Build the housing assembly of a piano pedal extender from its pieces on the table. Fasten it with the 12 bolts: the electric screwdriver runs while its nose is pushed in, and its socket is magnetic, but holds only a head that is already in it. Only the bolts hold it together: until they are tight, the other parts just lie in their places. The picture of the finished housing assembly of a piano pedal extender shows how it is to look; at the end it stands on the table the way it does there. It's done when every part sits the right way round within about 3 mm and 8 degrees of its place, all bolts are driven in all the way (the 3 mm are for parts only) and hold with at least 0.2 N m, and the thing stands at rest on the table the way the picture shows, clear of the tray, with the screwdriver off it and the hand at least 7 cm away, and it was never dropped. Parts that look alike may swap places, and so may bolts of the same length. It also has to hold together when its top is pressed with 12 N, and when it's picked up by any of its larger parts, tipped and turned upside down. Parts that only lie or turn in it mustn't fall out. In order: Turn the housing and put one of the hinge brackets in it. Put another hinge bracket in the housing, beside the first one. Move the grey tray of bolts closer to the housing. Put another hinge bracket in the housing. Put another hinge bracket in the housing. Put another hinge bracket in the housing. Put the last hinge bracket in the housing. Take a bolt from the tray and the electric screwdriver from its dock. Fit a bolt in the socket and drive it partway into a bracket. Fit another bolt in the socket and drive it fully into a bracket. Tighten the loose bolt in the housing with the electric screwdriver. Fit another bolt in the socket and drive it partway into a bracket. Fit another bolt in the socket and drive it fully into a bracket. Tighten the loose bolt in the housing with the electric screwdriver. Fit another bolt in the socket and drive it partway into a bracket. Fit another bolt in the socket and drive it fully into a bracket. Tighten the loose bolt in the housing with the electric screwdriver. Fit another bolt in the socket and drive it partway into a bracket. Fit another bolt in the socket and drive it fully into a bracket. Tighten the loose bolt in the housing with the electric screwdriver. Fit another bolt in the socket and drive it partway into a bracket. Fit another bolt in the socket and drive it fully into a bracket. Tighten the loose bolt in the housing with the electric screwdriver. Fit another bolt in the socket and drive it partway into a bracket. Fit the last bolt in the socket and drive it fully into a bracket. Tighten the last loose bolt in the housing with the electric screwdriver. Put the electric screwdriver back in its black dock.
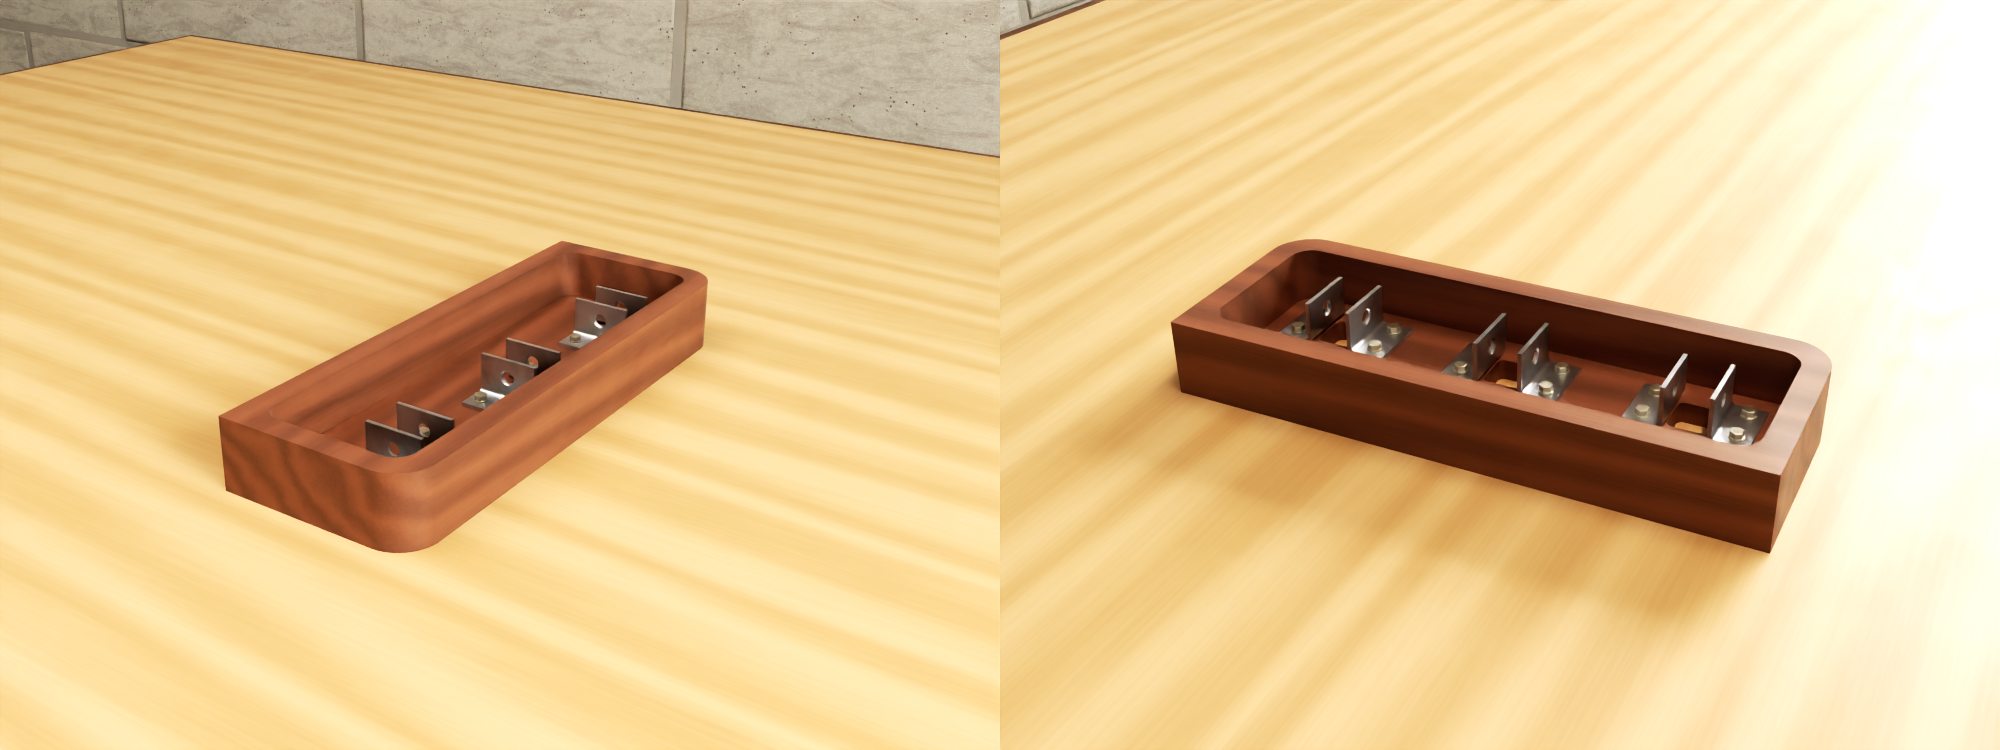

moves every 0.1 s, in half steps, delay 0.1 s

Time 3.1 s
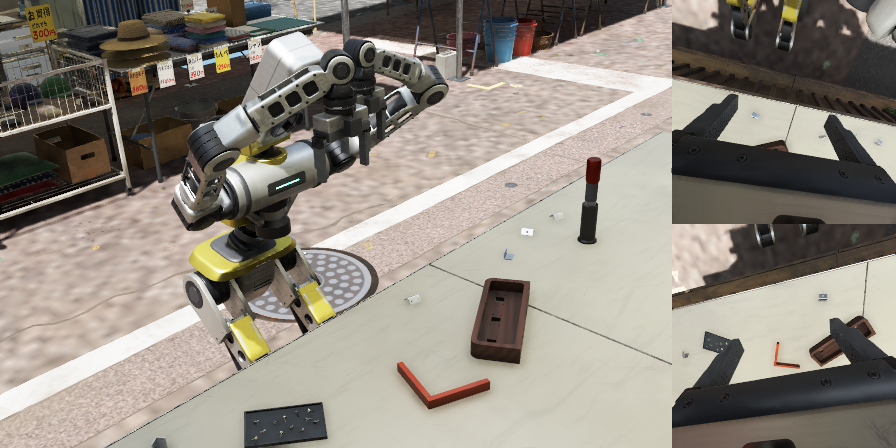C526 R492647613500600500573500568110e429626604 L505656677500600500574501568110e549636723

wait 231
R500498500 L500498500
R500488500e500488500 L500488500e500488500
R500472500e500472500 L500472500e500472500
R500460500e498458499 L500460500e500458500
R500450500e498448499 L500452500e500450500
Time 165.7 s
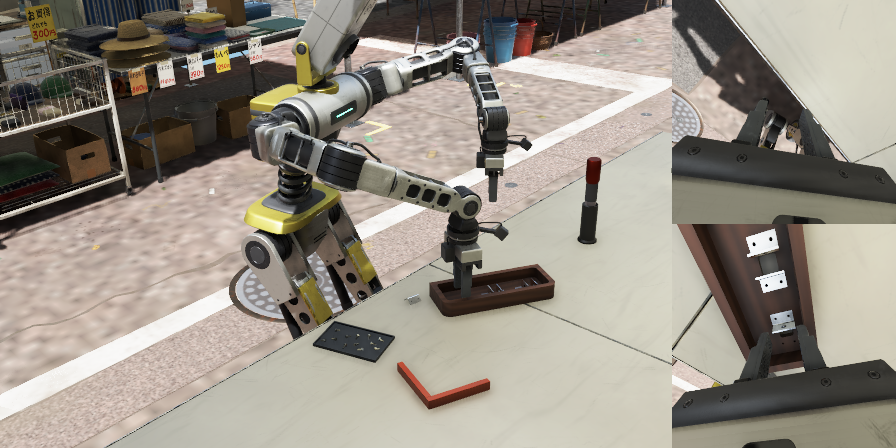C526 R554724617500600500521500402034e491639600 L590713715500600500483500401042e581632782

R474456493
R455460487
R433468481
R415476476e421474470
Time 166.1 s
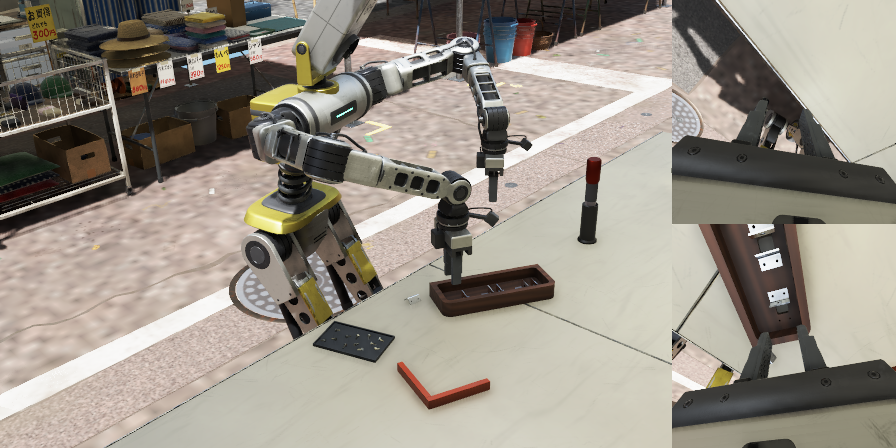C526 R547715615500600500521500402034e485633597 L590713715499600500483500401042e581632782

R406484473
R408492472
R418500475
R436504480
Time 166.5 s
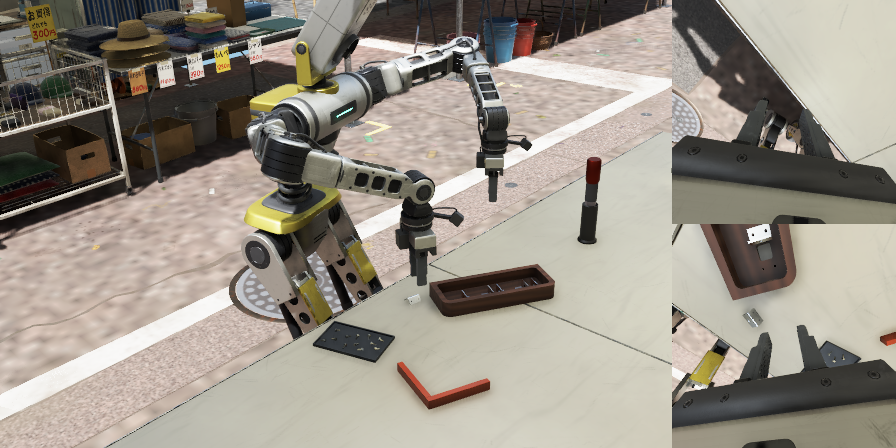C526 R527712609501600500521500402034e465629590 L590713715499600500483500401042e581632782

R458504485
R478504491
R491502495
hold
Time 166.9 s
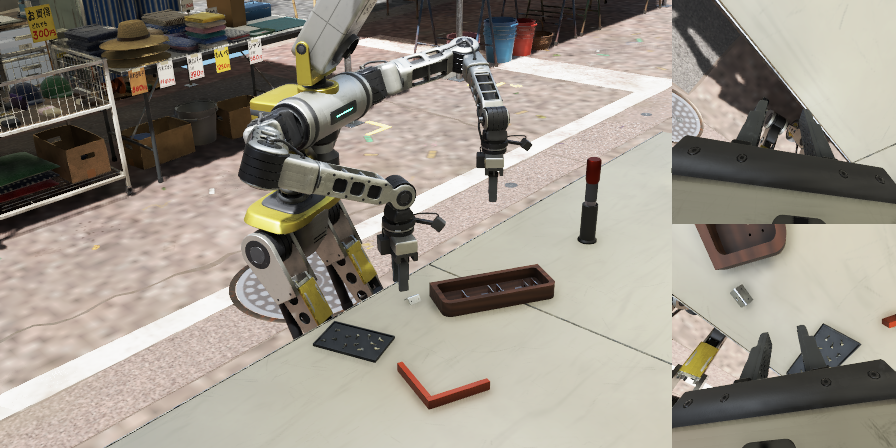C526 R519712607500600500521500402034e454631589 L590713715500600500483500401042e581632782

hold
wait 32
B500500497
R492500498500502500500 L500500491500502500500 B500500486
R476500490500506500500 L500500475500506500500 B501500471
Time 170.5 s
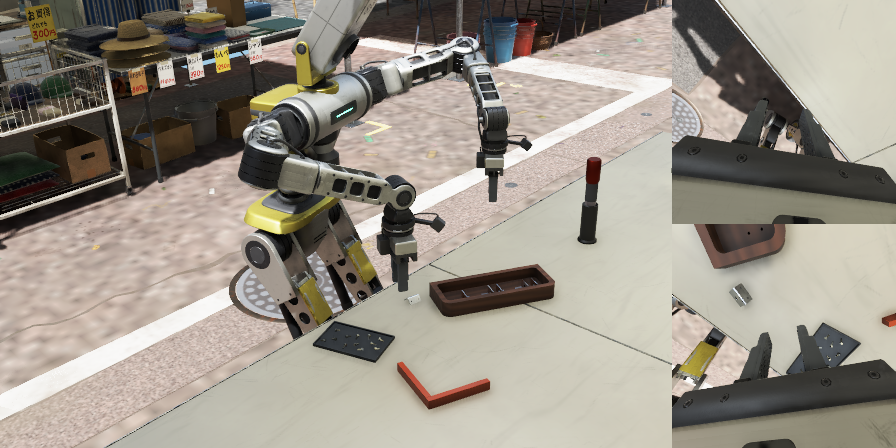C526 R519712606500600500520500402034e454631589 L590713715500600500483500401042e581632781

R461500484500510500500 L497500458500510500500 B501500457
R456502484500512500500 L494500452501512498500 B502500446
R456500488500510500500 L494500456501510498500 B502500437
R463500492502508501500 L493500462500508500500 B502500432
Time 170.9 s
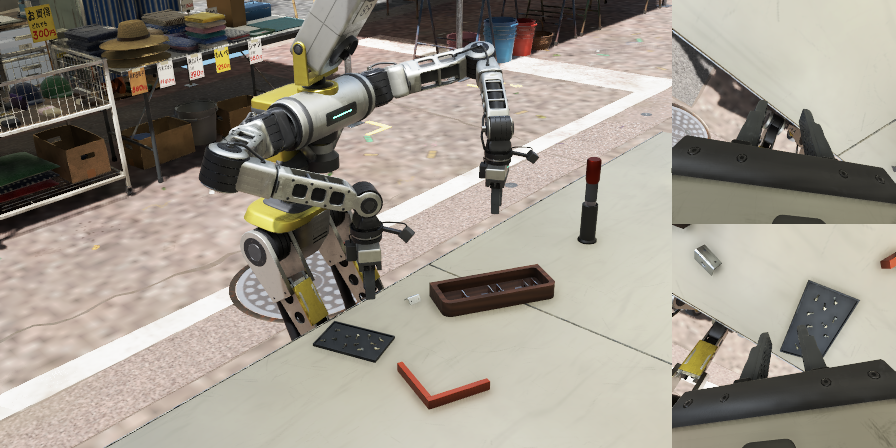C526 R498712599500600500502500400034e431632592 L588713692500600500465500406042e590631759

R472500497500506500500 L492500473500506500500 B502500430
R483500498500504500500 L494500486500504500500 B502500431
R496500500 B502500435
R507500499500498500500 L503500506 B501500443
